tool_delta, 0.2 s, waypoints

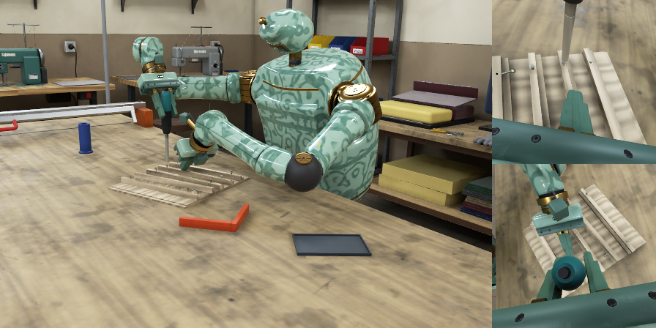R -222 251 1461, 33 82 -46, -81 0 -59, 29. L -173 402 1436, -42 69 58, 82 1 58, 0. Base. Camera 439, 0 26 96, 100 -2 0

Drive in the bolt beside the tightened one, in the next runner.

R500501500500500500472 L494501507499498499500 B500500500
